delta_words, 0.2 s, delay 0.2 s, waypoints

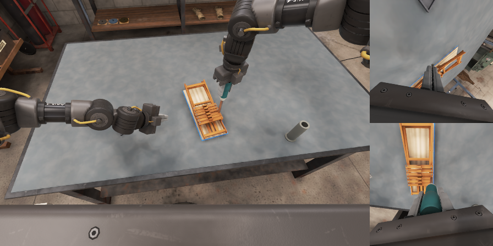R 158 506 467, 0 100 1, 87 0 50, 34. L -87 619 414, 51 69 51, 21 -68 70, 2. Base. Head 0 58. Camera 693, 0 85 53, 100 0 0

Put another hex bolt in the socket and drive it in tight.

R right 1 down 5 near 1 tipaway 0 close 34 L right 31 down 4 near 15 tipaway 32 cw 25 tipleft 15 close 2 B500500500 E498500
